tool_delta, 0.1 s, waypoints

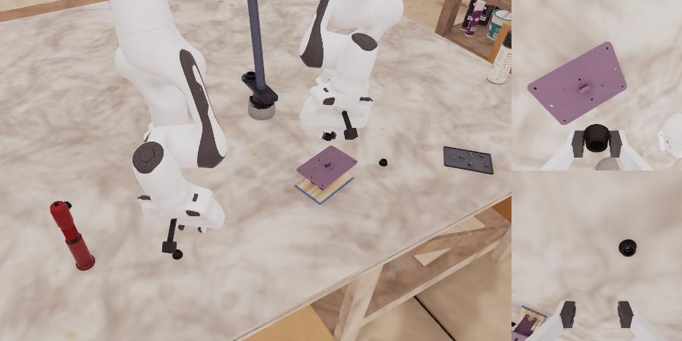R -165 851 668, 19 97 12, -96 16 25, 46. L 206 773 939, -22 97 -12, -93 -25 -26, 26. Camera 1705, 0 70 72, 100 0 0

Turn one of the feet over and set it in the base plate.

R520525510489511497500 L485484509512499488488
